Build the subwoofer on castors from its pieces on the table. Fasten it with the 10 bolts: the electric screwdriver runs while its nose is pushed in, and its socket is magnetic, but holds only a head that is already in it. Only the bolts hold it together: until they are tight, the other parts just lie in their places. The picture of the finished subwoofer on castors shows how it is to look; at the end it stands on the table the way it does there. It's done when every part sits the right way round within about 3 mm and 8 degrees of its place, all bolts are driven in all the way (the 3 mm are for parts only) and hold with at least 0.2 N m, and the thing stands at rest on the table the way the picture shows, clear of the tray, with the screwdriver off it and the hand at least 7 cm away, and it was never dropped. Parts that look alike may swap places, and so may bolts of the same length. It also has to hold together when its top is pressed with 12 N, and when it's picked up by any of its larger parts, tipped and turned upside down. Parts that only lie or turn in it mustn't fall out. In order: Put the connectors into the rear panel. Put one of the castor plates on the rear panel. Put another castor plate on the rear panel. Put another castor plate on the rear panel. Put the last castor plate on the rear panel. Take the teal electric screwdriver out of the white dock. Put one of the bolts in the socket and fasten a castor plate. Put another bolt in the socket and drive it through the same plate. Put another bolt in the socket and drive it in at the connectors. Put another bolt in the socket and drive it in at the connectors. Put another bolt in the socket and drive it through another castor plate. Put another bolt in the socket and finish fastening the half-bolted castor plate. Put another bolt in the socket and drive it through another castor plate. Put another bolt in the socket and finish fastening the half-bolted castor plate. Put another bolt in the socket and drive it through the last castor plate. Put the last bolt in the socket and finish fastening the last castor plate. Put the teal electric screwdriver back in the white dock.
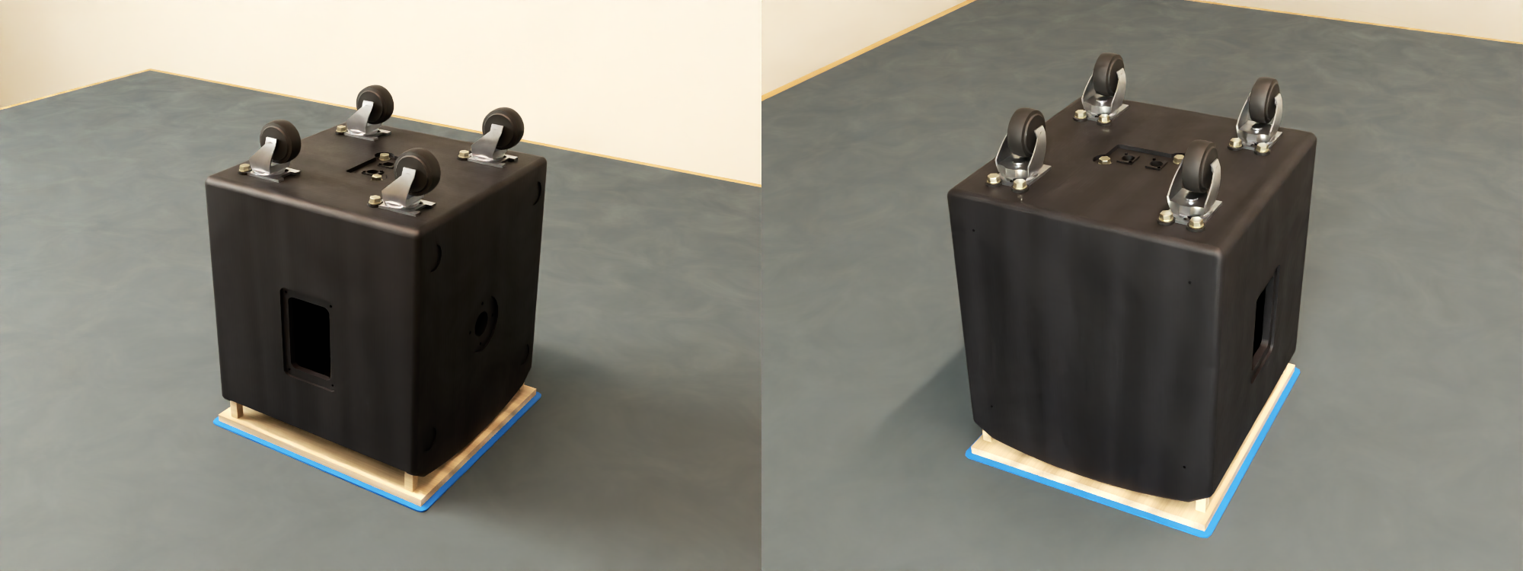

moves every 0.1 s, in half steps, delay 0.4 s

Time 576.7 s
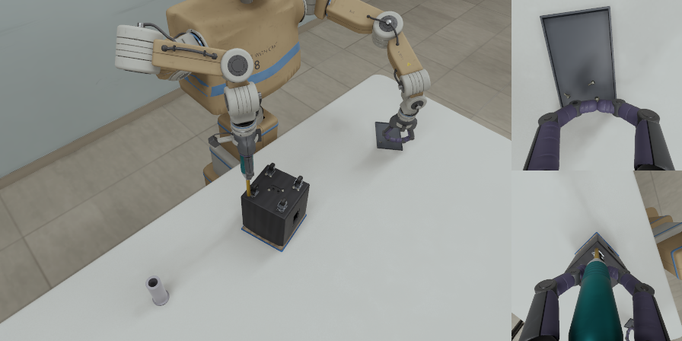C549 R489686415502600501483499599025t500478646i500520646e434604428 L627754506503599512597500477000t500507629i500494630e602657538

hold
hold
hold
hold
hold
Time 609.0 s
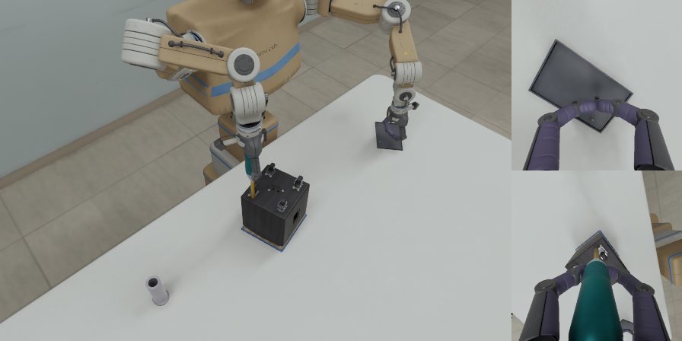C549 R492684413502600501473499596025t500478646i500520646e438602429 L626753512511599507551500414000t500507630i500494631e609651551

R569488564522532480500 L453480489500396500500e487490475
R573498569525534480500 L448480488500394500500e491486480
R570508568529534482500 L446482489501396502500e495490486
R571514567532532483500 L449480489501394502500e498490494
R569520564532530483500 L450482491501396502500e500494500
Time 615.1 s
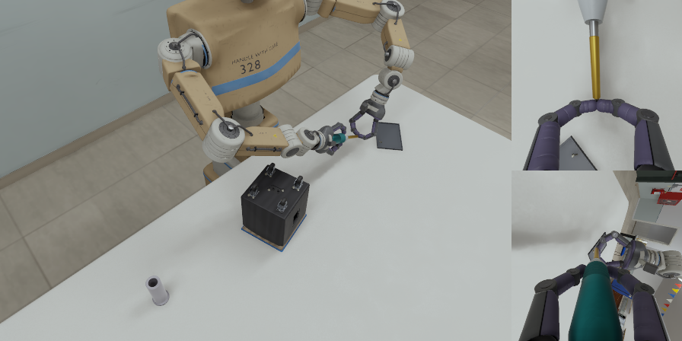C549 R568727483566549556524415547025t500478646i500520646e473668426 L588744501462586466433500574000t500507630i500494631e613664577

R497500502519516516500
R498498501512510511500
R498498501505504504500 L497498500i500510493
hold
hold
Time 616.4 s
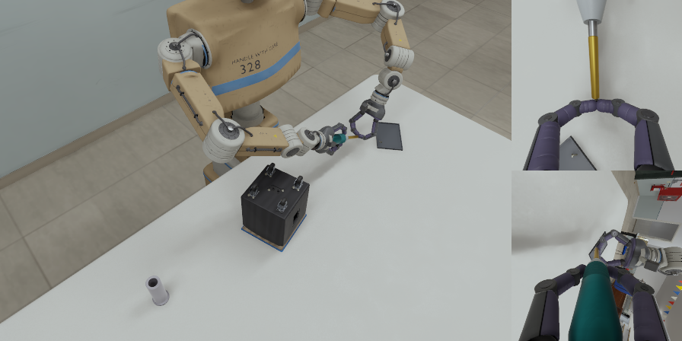C549 R568727483566550556529414542025t500478646i500520646e472669426 L588744501462586466433500574000t500507630i500494631e613664577

R499496498496498498500e507494500
R500496497512510511500
R500494500520516518500
R495492503518514515500
R494496502504502502500
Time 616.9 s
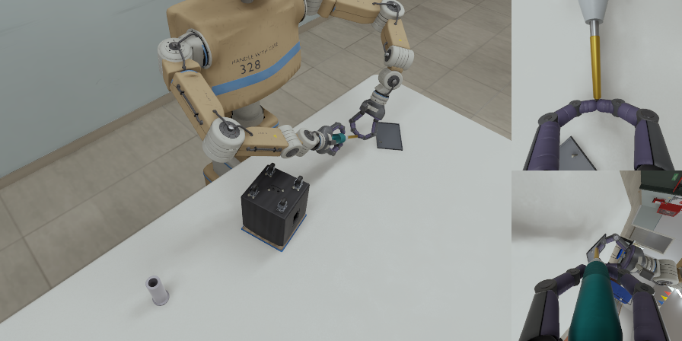C549 R567727483566549557515417554025t500478646i500520646e473668426 L588744501462586466433500574000t500507630i500494631e613664577

R496500498488490489500 L496498501
R500498497477484482500
R500492500481486484500
R497494502498498497500
R492498503512512511500e500502503
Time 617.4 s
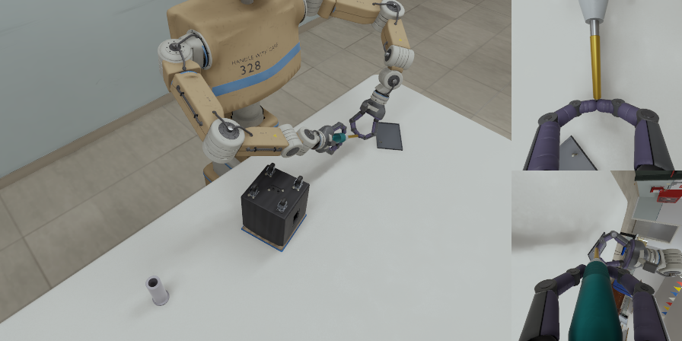C549 R567727483566549557526414544025t500478646i500520646e472669425 L588744501462586466433500574000t500507630i500494631e613665577

R494500499520518518500
R500496497519514516500
R501494502504502502500
R497492507486490488500
R495498503477484482500
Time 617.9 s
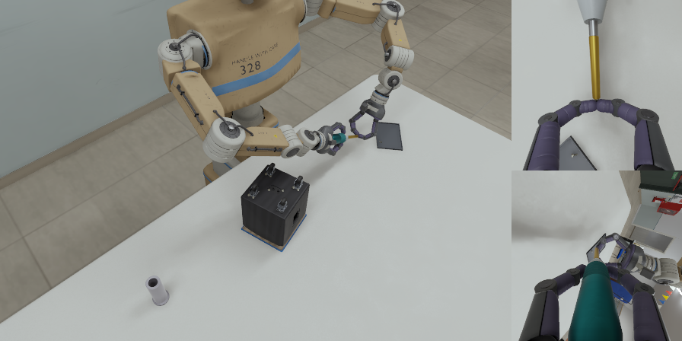C549 R567727483566549556519416551025t500478646i500520646e473668425 L588744501462586466433500574000t500507630i500494631e613664577

R494504499482486485500
R497500500498498497500
R498496501512510511500
R500494503519514516500
R498496501518514515500
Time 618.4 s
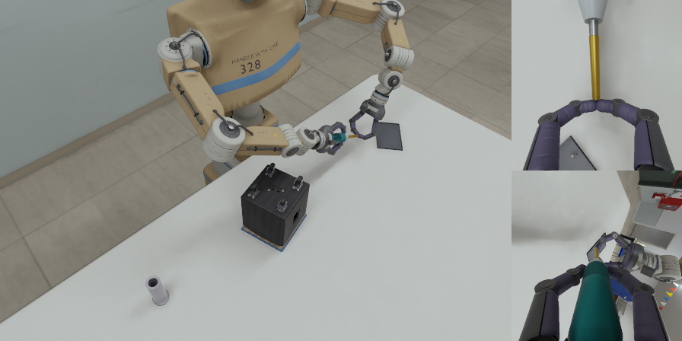C549 R568727483566549556518416552025t500478646i500520646e473668426 L588744502462586466433500574000t500507630i500494631e613664577

R498496501511508509500
hold
R498496501500500500500
hold
hold
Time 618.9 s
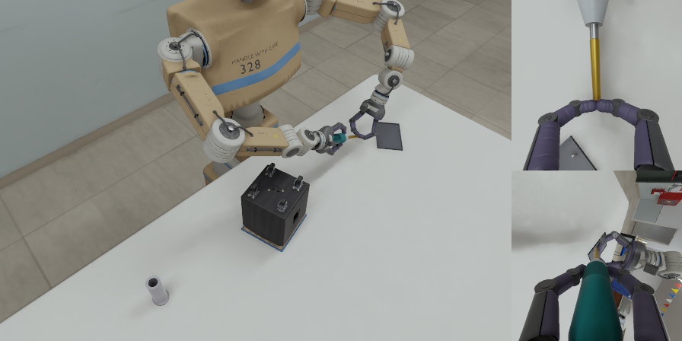C549 R568727483566549556527414544025t500478646i500520646e472669426 L588744501462586466433500574000t500507630i500494631e613664577

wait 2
Lt500496498i500507495
Lt500499500i500502499
Lt500501500i500499500
Lt500504500i500496500
Lt500506500i500494500
Lt500509500i500491500
Lt500505500i500494500
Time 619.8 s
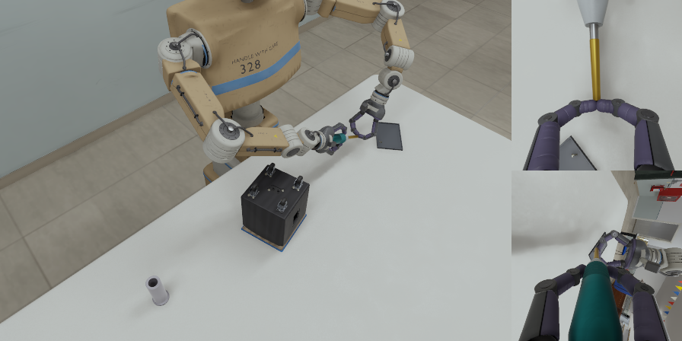C549 R568728483566550556529414542025t500478646i500520646e473669426 L588744501462586466433500574000t500507630i500494631e613664577

hold
hold
hold
hold
hold
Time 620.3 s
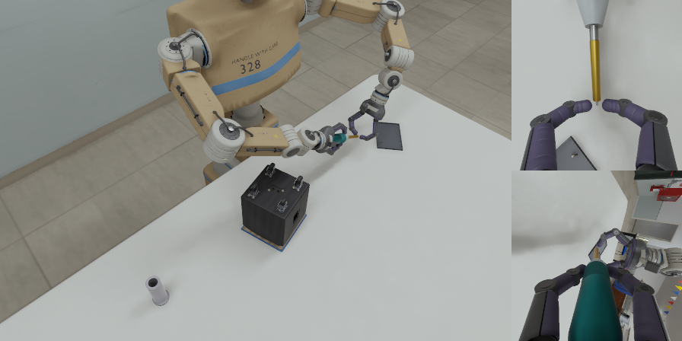C549 R568728483566549556528414542025t500478646i500520646e473669426 L588744501462586466433500574014t500516630i500485631e613664577

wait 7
R496494498
R490490492
R480484485e488484486
R473476479498500501500
R470468475494498502500
R467452467487494502500 L498496501502508496500
R465440456478488503500 L501498502507520493500
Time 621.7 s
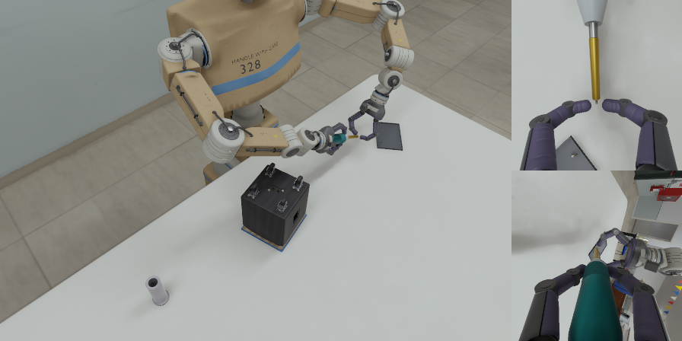C549 R568727483566549556528414542025t500478646i500520646e472669426 L588744501462586466433500574014t500515630i500485631e613664577

R463430450472486505500 L507498500510546483500
R461424447467484506500 L512496499512574475500
R462422449469484507500e482400495 L513494501509594467500
R462428453471484508500 L514494502505606465500i500501500e475452398
R463432458474484508500 L516496506500608468500e471440413
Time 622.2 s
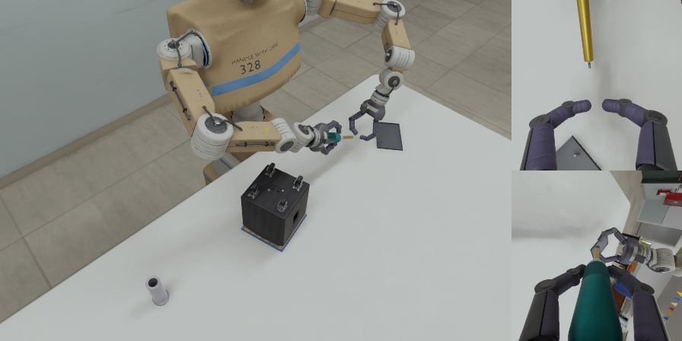C549 R560718474563555554528419551025t500478646i500520646e466657420 L588744502462588471438499579014t500515630i500485631e613664574

R465424456475484506500e482424510 L519492503496612473500t500499500i500502500
R462432453474482508500 L520500511496608481500t500497499i500503498e478466452
R462430449472480509500 L520500511495608486500t500495498i500505497
R462422446472478509500 L525498507494606492500t500499500i500500501
R459428445474478511500 L524506510498600497500t500501501i500499501
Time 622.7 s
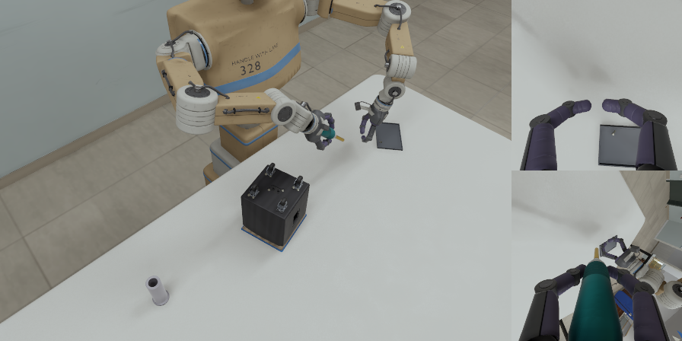C549 R551699461553572545522437574025t500478646i500520646e460633418 L593744503476597502517502599013t500515630i500485631e609653551

R457434445472478512500 L525508507500596500500
R454442442472476512500 L526510509500598500500
R452450438473476514500 L524510510499600498500
R450458432474474516500 L522512511499600498500e499502498
R445468429474474516500 L524512510500598500500e503510505
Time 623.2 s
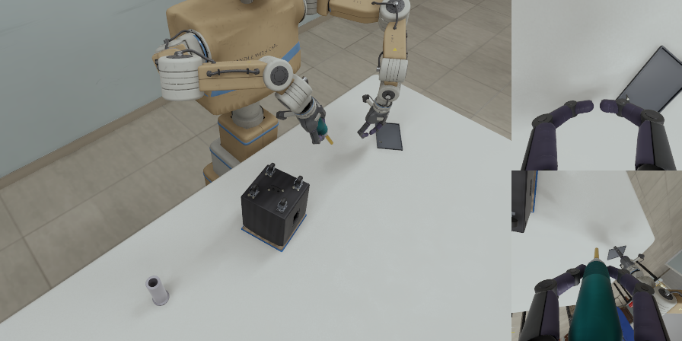C549 R541682447541584535511457590025t500478646i500520646e454615423 L600745506495599512591500542008t500513629i500488630e605646544

R442480424474474516500e515464539 L525514512500598500500e509516513
R440490418474474516500e523480526 L525514512499598498500
R442492414475474517500 L524512510499598498500e513516525
R441502419478474518500e537504511 L519514509500596500500e516526530
R444500427480476517500 L514512510500596500500e516524533
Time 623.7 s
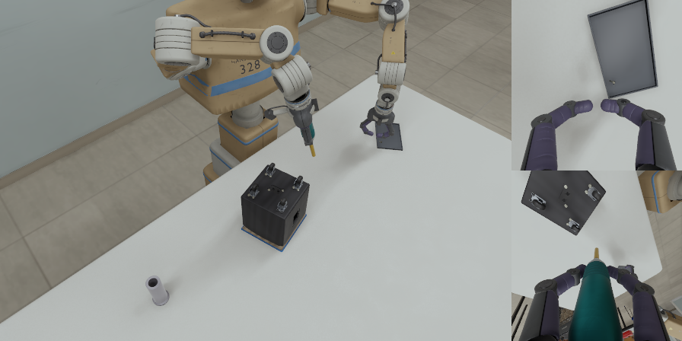C549 R528671429524595521494480598025t500478646i500520646e454601432 L607749508506599512589500455010t500514630i500487630e605645543

R455508443486480515500 L509510506499584498500
R468516461488486511500 L503510505499570498500
R481528479492492506500 L501504502500550500500e504508512
R489538491e503526473 L498502501500534500500
R494538499498500501500 L498500501498516501500e503514508
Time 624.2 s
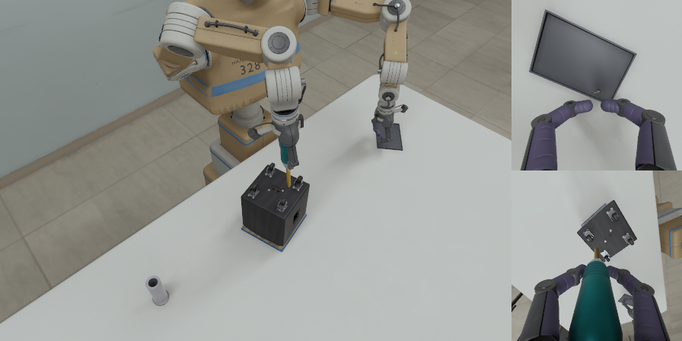C549 R514670408508600506472496596025t500478646i500520646e459598437 L614753510512599503522500402010t500514630i500487630e609649550

R496532501
R497518502
hold
hold
hold
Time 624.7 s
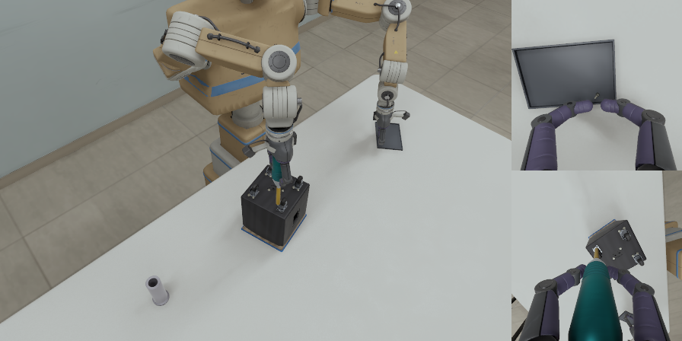C549 R509679401502600501466499594025t500478646i500520646e459602433 L614755510513599498481500402010t500514630i500487630e610651554

hold
hold
hold
hold
hold
hold
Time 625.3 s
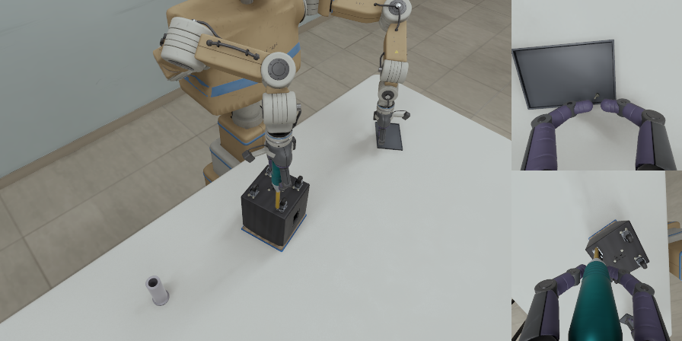C549 R509682401502600501466500594025t500478646i500520646e459604432 L614755510512599497481500402010t500514630i500487630e610652554

hold
hold
hold
hold
hold
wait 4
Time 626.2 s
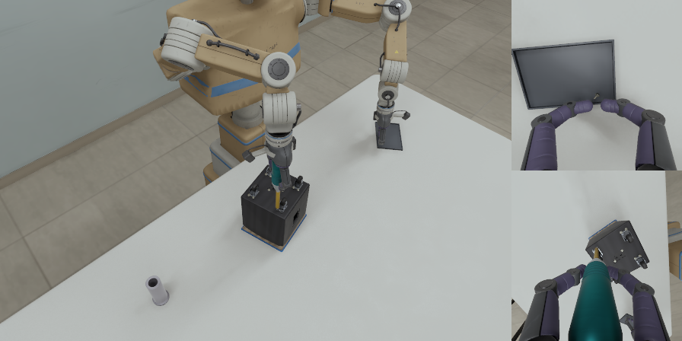C549 R509682401502600501466500594025t500478646i500520646e459604432 L614755510512599497481500402010t500514630i500487630e610652554

hold
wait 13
R498500504
R499506506498500501500
R500508507
R501504509
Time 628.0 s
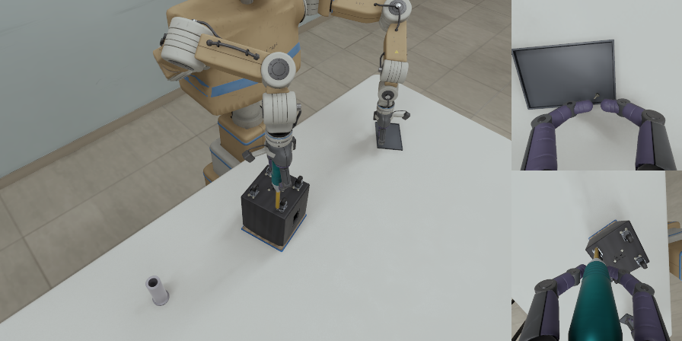C549 R509682401502600501466500594025t500478646i500520646e459604432 L614755510512599497481500402010t500514630i500487630e610652554

R499500506
R494498502
R494498499
R499498498 L498498501
R501496502
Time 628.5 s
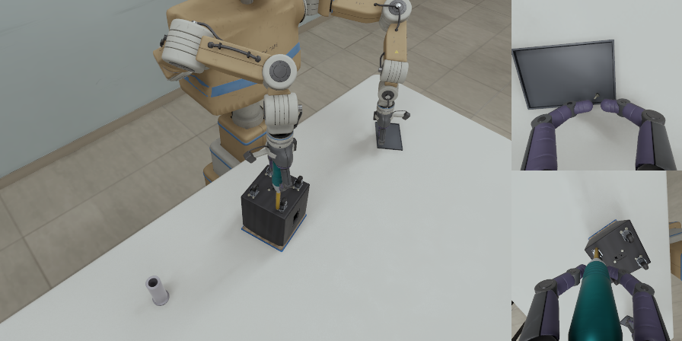C549 R510683402501600500466500594025t500478646i500520646e459604431 L614755510512599497481500402010t500514630i500487630e610652554

R497496507
R495496506
R497494500
R500494500
R501496504
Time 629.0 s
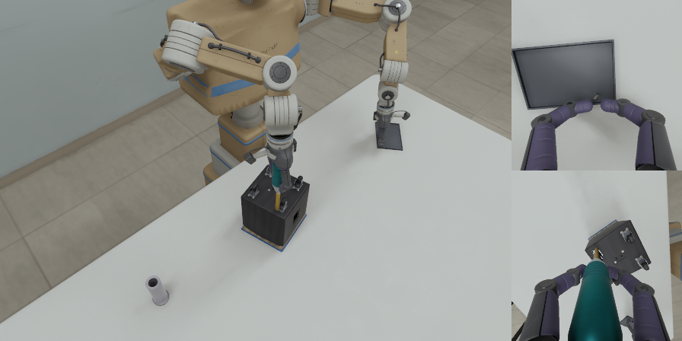C549 R510684402501600501466500594025t500478646i500520646e459605431 L614755510512599497481500402010t500514630i500487630e610652554

R500498507
R498498504
R497498500
hold
hold
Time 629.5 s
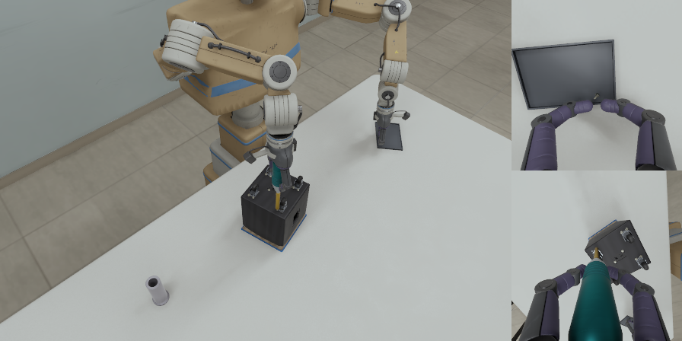C549 R510684402501600501466500594025t500478646i500520646e459605431 L614755510512599497481500402010t500514630i500487630e610652554

hold
hold
hold
hold
hold
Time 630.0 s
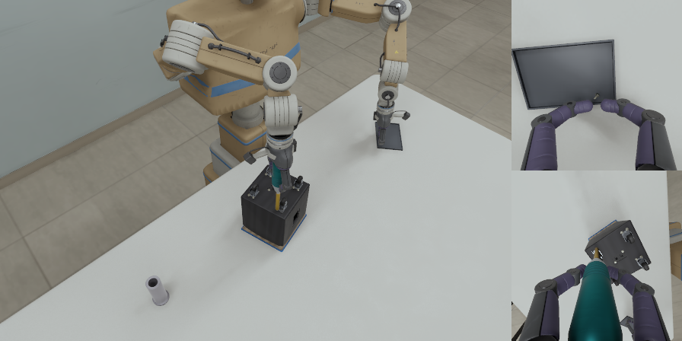C549 R509684402501600501466500594025t500478646i500520646e459605431 L614755510512599497481500402010t500514630i500487630e610652554

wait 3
R498496504
R498500504
R498504504
R498506501
R498506501
hold
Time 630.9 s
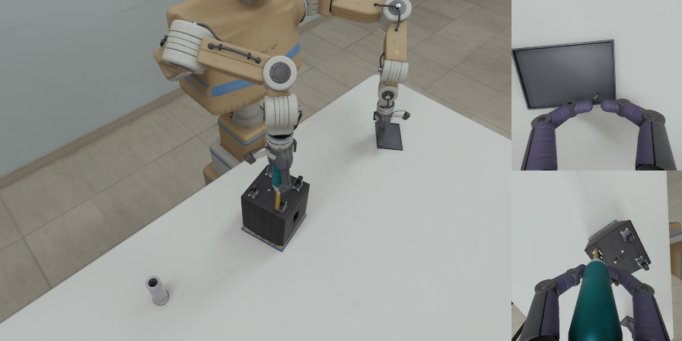C549 R510684402501600501466500594025t500478646i500520646e459605431 L614755510512599497481500402010t500514630i500487630e610652554

hold
R497504502
hold
hold
hold
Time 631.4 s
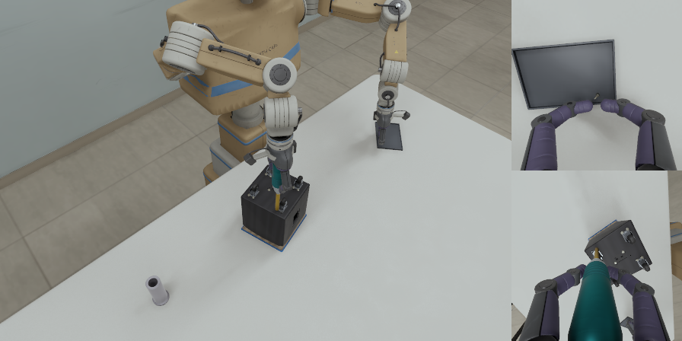C549 R510685402501600500466500594025t500478646i500520646e459605431 L614755510512599497481500402010t500514630i500487630e610652554

hold
hold
Re506518488
L498500501
R498504501 L498504501
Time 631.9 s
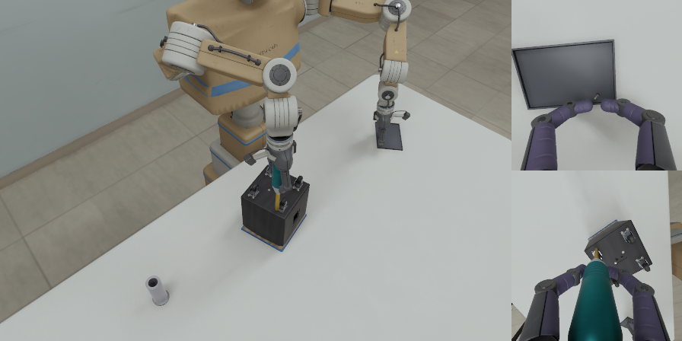C549 R509685402501600500466500594025t500478646i500520646e459605431 L614755510512599497481500402010t500514630i500487630e610652554

L500508503
R497504502 L500510503
R497504502 L500510503
L500508503500498500500
L500506503
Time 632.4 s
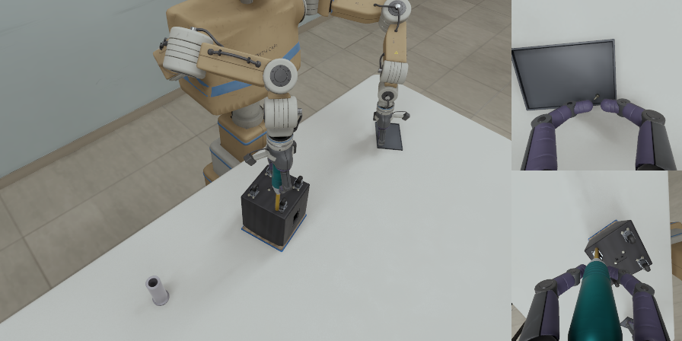C549 R510685402501600500466500594025t500478646i500520646e459607429 L614756510512599497481500402010t500514630i500487630e610652554

R498504501 L498506501
L498508501
R497504502 L498506501
L498496501t500501501i500499501
hold
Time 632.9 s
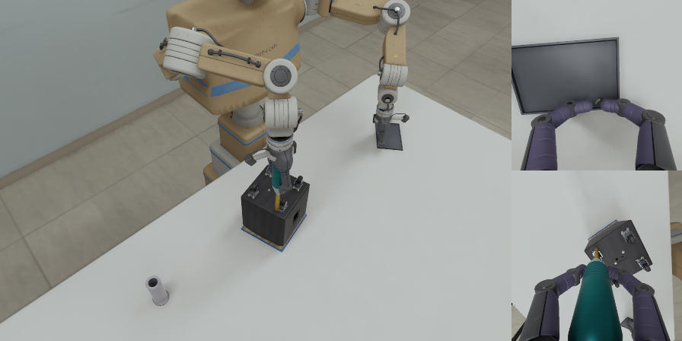C549 R510686402501600500466500594025t500478646i500520646e459607429 L615759510512599497482500402010t500514630i500487630e610654554

hold
hold
hold
hold
Lt500495500i500505500
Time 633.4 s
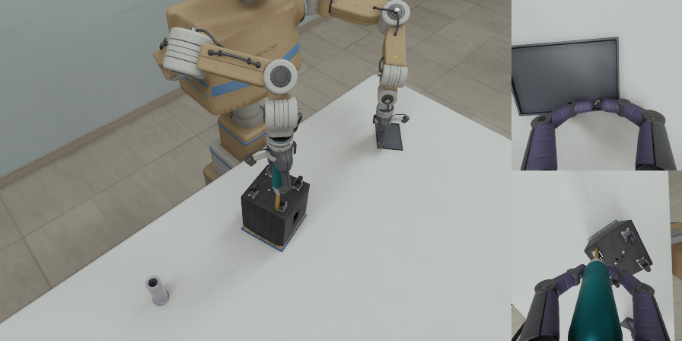C549 R510686402501600500466500594025t500478646i500520646e459607429 L615759510512599497482500402010t500514630i500487630e610655553

R498504501
Li500505500
Lt500496500i500505500
L498498501i500505500
R497504502 Lt500497500
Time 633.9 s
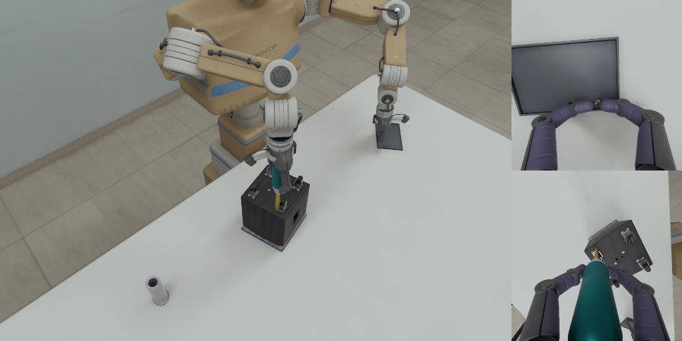C549 R510686402501600500466500594025t500478646i500520646e459607429 L615759510512599497482500402006t500511630i500489631e610654553

Lt500500499i500502499
Lt500498498i500505497
R498504501 Li500506496
Lt500497498
L498496501t500495497i500508495
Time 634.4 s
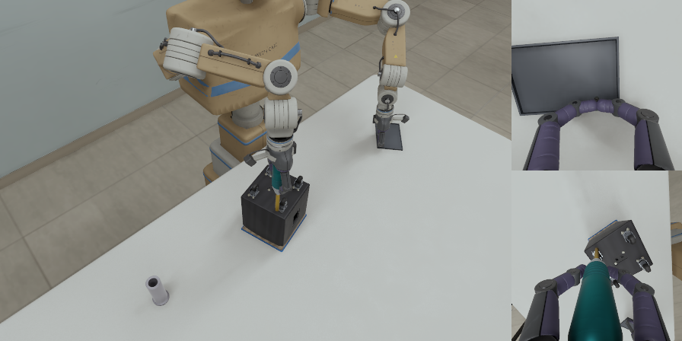C549 R509686402501600500466500594025t500478646i500520646e459608429 L615759510512599497482500402000t500507630i500493631e610654554

R497506502 L498492501t500495496i500509494
L498484501t500494496
R497504502 L498478501
L500476500
L499478498
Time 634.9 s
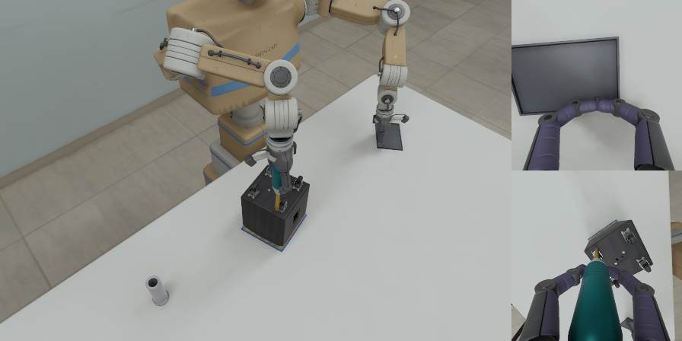C549 R510686402501600500466500594025t500478646i500520646e459608429 L615759510512599497482500402000t500508630i500494630e610655554

L497484500502500499500
hold
R498506501 Li500510494
hold
hold
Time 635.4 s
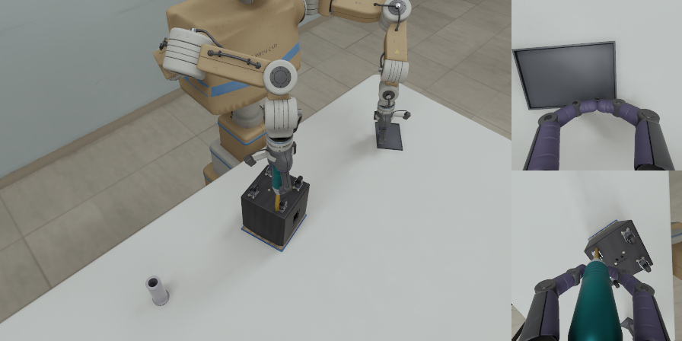C549 R510686402501600500466500594025t500478646i500520646e459608429 L615755510512599497482500402000t500507629i500494630e610652554

R497504502
hold
hold
hold
hold
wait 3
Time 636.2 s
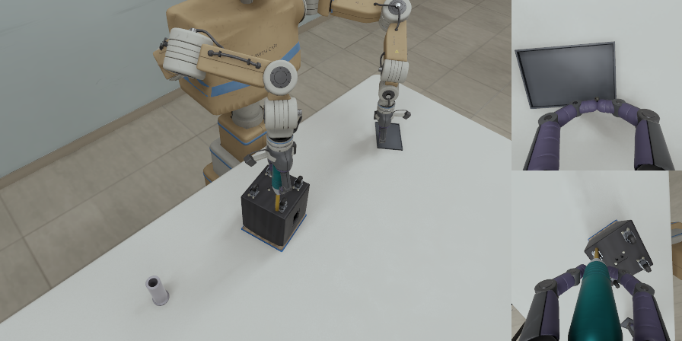C549 R510686402501600500466500594025t500478646i500520646e459608429 L615754510513599498482500402000t500507630i500494630e610651554

hold
hold
hold
hold
hold
hold
hold
Lt500494497
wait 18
R498496501 L498496501499494498500
R498486501 L498494501499484498500
R500468500 L496490501500466500500
R500448500 L496488501500448500500
R500442522504506495500 L490486500500430500500
R503452549509516489500e475478510 L484484499500414500500
R507472573516526484500 L479482495500406500500
R513488588522532482500 L475484493500404500500e485504469
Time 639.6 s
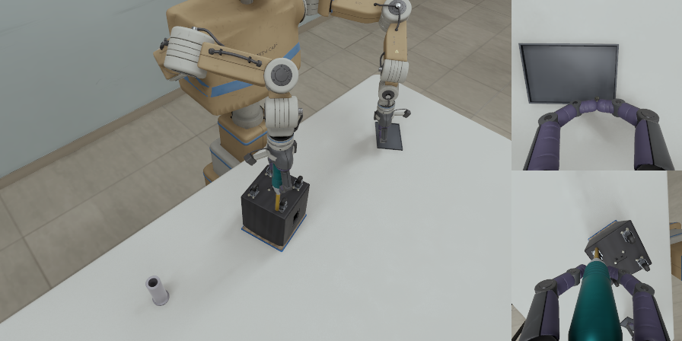C549 R510684402501600501466500594025t500478646i500520646e460606430 L615754510513599499494500400000t500507630i500494631e610652554

R518500592528536481500 L473484489500402500500e482490464
R523510592531536481500 L473484489500402500500e482482464
R531522586532536483500 L473484492500400500500e485482471
R539536580532536483500 L469486495500398500500e491488480
R548546572533536484500 L471484496500400500500e494494487
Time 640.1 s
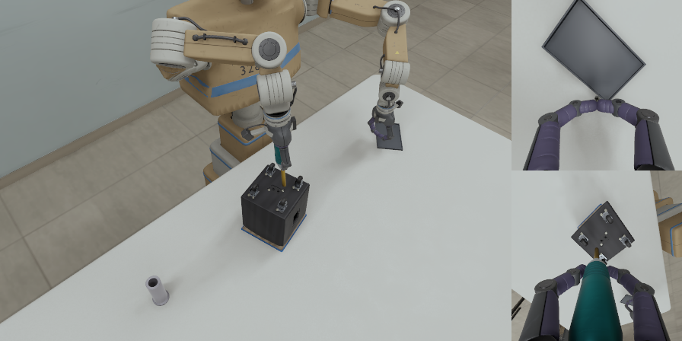C549 R512674415512599509482493598025t500478646i500520646e450603430 L611750509510599508565500424000t500507630i500494631e608653549

R551552567536534485500 L473482497501402502500e497492495
R557550565537532484500 L474482494500400500500
R554558563538530488500 L471492496501400502500e502502503
R554552560538530488500 L472488495502396503500
R550556558536528489500 L473492497505394507500e505512511
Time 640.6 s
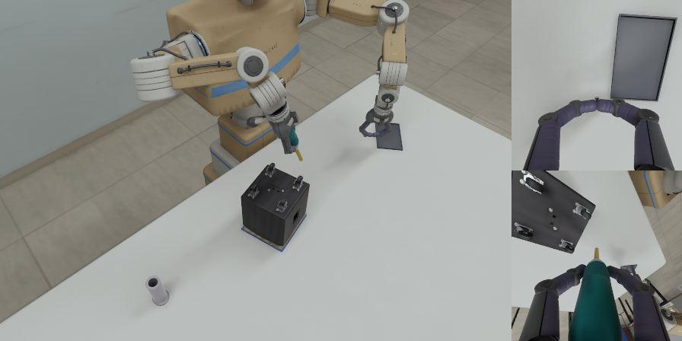C549 R521683436532591527511468594025t500478646i500520646e442617420 L603747507500599513600499504000t500507630i500494631e605650544

R548554554536524492500 L476496497506392513500
R546552551534522493500 L479500498505390521500
R544548545531520493500 L481500501502394528500
R540542543530518494500 L484498501501396529500
R536542541528516495500 L482498503495402531500
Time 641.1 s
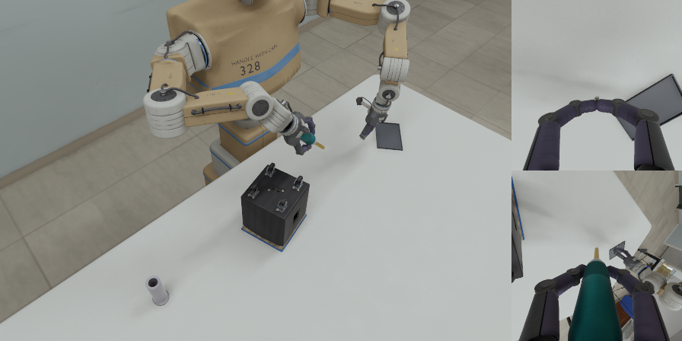C549 R536697452551575543529438573025t500478646i500520646e445636414 L595744504488599509557500582000t500507630i500494631e607650546

R534538538527514496500 L482498503489412530500
R528532534525512497500 L487498502488432525500
R523526526519510496500 L491498501490454517500
R512514514510506498500 L493498500492478510500
R503504505504502499500 L496498501495492503500
